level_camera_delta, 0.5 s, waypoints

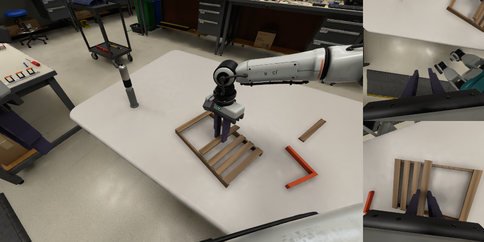R 156 474 344, 11 98 -14, -60 18 78, 24. L -315 273 175, 2 100 0, 96 -2 -29, 33. Base. Head -13 48. Camera 545, 0 74 67, 100 0 0

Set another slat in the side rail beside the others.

R502527501500499500476 L501500500 B500500500 E502500
